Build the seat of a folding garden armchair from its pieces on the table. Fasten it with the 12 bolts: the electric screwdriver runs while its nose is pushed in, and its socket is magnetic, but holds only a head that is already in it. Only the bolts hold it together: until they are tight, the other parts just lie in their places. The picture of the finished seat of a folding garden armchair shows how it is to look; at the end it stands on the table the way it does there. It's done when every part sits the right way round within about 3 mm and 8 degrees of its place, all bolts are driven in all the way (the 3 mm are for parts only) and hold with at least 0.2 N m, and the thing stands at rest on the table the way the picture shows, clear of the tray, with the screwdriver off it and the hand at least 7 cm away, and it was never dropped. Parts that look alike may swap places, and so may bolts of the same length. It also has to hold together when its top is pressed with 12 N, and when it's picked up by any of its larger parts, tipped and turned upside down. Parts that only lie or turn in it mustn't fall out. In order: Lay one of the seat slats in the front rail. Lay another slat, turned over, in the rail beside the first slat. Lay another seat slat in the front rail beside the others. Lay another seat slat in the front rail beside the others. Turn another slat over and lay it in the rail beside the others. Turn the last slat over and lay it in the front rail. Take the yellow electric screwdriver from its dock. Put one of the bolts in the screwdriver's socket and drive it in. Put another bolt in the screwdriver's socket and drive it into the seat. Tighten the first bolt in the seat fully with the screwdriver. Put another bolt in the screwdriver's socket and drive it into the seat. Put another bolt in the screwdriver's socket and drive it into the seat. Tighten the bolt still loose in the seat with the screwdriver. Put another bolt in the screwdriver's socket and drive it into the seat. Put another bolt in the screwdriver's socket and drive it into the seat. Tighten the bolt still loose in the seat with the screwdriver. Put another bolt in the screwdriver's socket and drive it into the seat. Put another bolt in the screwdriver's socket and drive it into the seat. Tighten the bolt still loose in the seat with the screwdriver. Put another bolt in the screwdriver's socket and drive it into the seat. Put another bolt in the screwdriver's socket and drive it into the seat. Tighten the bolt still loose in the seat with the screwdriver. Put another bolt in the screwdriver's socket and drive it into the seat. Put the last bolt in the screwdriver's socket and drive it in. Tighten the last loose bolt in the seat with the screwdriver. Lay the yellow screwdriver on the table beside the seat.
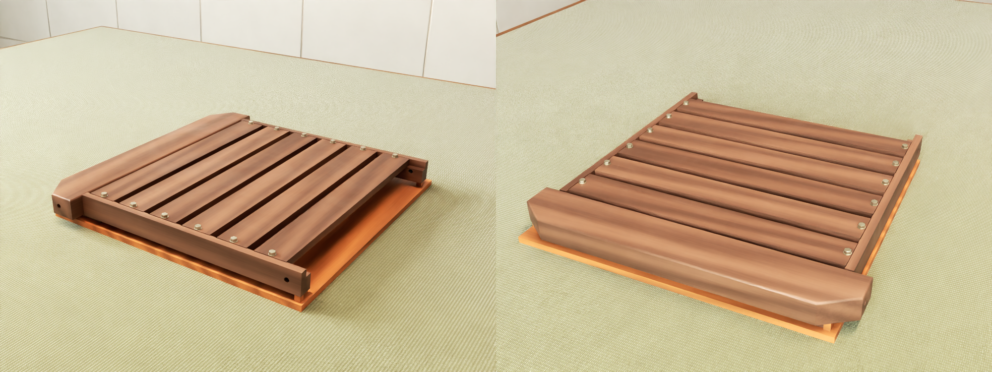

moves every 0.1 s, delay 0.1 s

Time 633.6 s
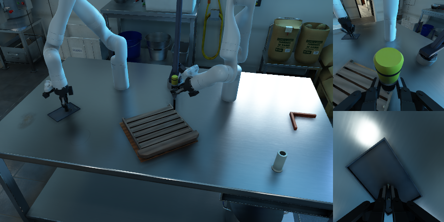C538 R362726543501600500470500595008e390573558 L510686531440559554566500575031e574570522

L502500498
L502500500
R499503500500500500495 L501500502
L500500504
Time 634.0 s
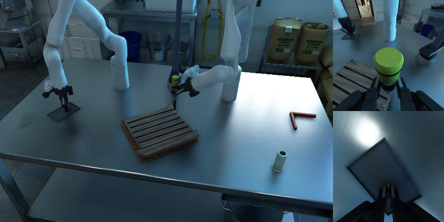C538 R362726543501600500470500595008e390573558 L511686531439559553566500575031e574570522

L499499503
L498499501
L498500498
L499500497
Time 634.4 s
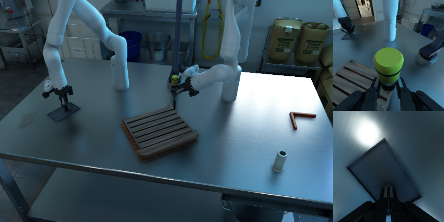C538 R362726543501600500470500595002e390573558 L510686531439559553566500575031e574570522

L501500497
L502500498
L502501499
L500501501
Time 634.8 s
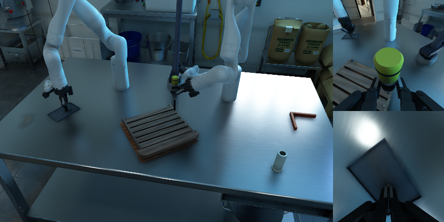C538 R362726543501600500470500595002e390573558 L511687530439559553566500575031e574570522

L499500502
hold
hold
hold
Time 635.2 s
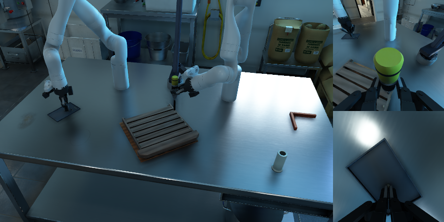C538 R362726543501600500470500595002e390573558 L511687531439559553566500575031e574570522

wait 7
R500502501
R500501501 L500500500
R500499501 L500501501
R501496501 L501502501
R501492499
R500488499 L501501499
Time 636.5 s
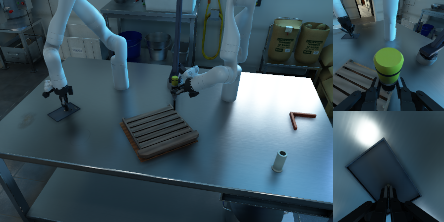C538 R362725543501600500470500595002e391572559 L511687531439559553566500575031e574570521

R499485500 L500501499
R499480499500498499500 L500501498
R501475498500496497500 L501501498
R503474496499491495500 L501500498
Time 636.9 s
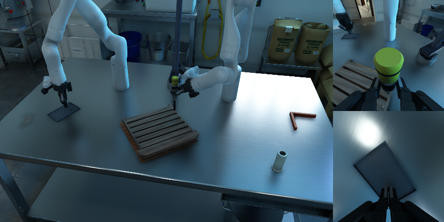C538 R362718543502600500468501595002e396568564 L511687531439558554566500575031e573571521

R505476495498487493500 L501499498
R508480492497484491500 L501499498
R510483490497484491500 L501499498
R512487488496484491500 L501499498
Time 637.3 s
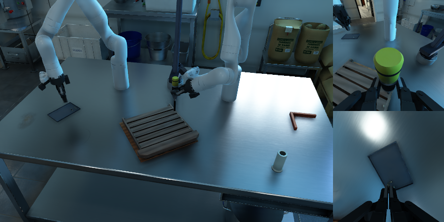C538 R365708540512599498451507587002e395565570 L511688530439558554566500575031e574571520

R514491488495484491500
R514495487495484491500
R514496487494484491500 L501499499
R513496486494484491500 L500499500
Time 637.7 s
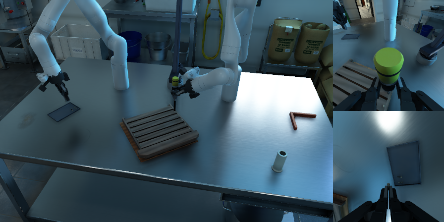C538 R371704535524597496433520572002e390567572 L511688530439558554566499575031e574571520

R513496487493484491500 L500500501
R514497487493484491500 L500502501
R514497487492485492500 L501504500
R514499487492485492500 L501505500
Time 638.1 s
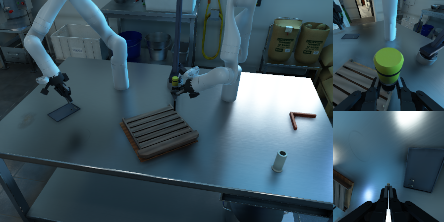C538 R377703529537593494422534552002e383570572 L511688531439558554566500575031e574571520

R513498487491486492500
R513499489491486492500
R512499488490486492500 L501503500
R512499488490486492500
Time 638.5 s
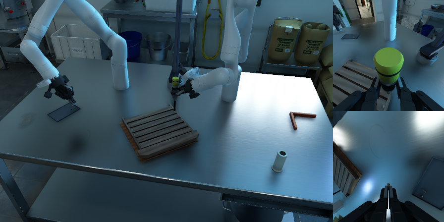C538 R382702524548587492418549529002e376574572 L511688531439558554566500575031e574571520

R511498488489486492500
R512498489489487492500 L500503499
R512499489489487493500
R512499489488487493500 L500503499
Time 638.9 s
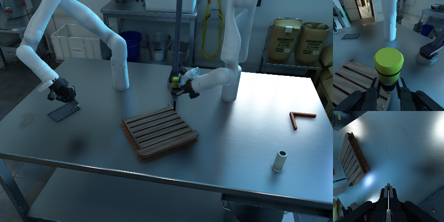C538 R388701519560580490420560504002e368579572 L511688531439558554566500575031e573571519

R511499488488488493500
R511500489487489492500
R512499487487488493500 L501503500
R512498488487489493500
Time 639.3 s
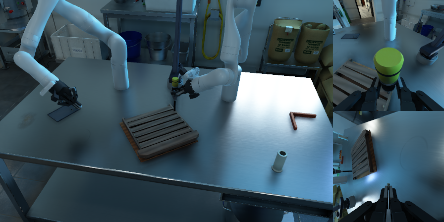C538 R392701514569571488428566478002e360586572 L511688531439558554566500575031e573571519

R513497489486489493500
R512498490485490493500 L500503499
R514498489485490493500
R514499488486490493500
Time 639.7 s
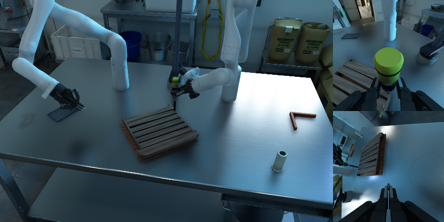C538 R398699509578561486440566454002e353594572 L511689531439558554566500575031e573572519

R512499488485491493500 L501503500
R513499488485492493500
R513498488484492494500
R514498488484492494500 L500502500
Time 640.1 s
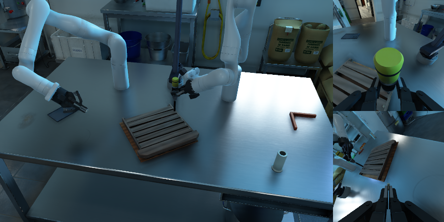C538 R404699504585550485454558433002e346604571 L511689531439558554566500575031e574572519

R513498488484493494500
R514498487484494493500
R515498487483494493500
R516499488483494494500 L500501500
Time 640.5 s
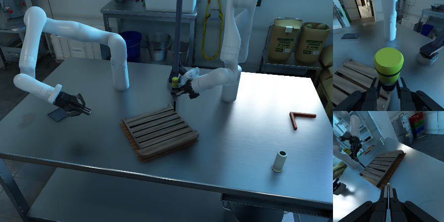C538 R410698499591538484467543416002e340616570 L511689531439558554566500575031e573571519

R515499488483495494500e491526494 L500499500
R517499489483496494500 L499499500
R519500490483496494500 L500499500
R521500490483497494500
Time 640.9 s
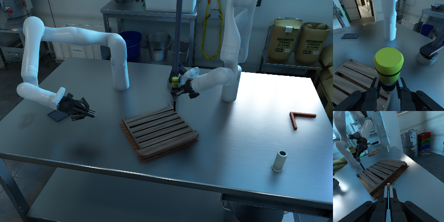C538 R417697494595526483477523406002e336627568 L511688531439559554566500575031e573571520

R521501491483497494500
R522501493485498495500
R521500493489499496500
R521500495494499497500
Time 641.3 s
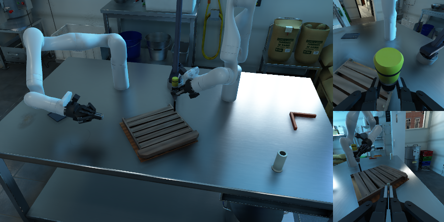C538 R426698491597515482481502402002e334639566 L511688531439559554566500575031e573571520

R519501496497500499500
R514501497
R508501498
hold
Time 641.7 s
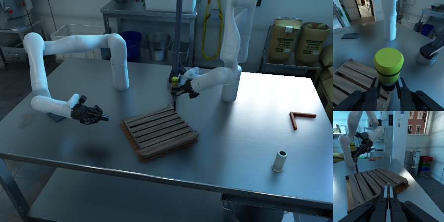C538 R433698489598512482482499402002e335641563 L511688531439559554566500575031e573571520

hold
hold
hold
hold
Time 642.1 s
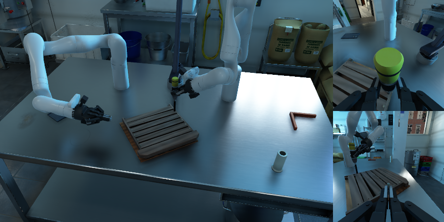C538 R433698489598512482482499402002e335641563 L511688531439559554566500575031e573571520

hold
hold
hold
hold
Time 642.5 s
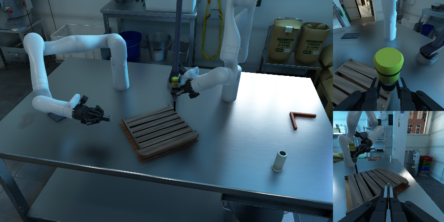C538 R433698489598512482482499402002e335641563 L511688531439559553566500575031e573571520

hold
hold
hold
L500498500
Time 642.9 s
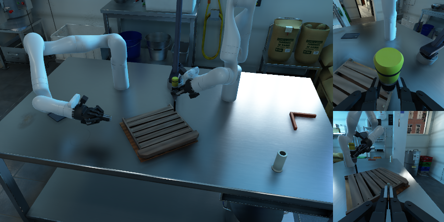C538 R433698489598512482482499402002e335641563 L511688531439559554566500575031e573571520

L500496500
L499494500
hold
hold
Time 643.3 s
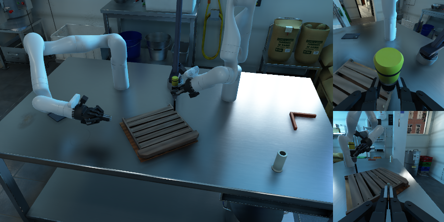C538 R433698489598512482482499402002e335641563 L511687531439559553566500575031e574570522

hold
hold
hold
hold
L500499500
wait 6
L500498500
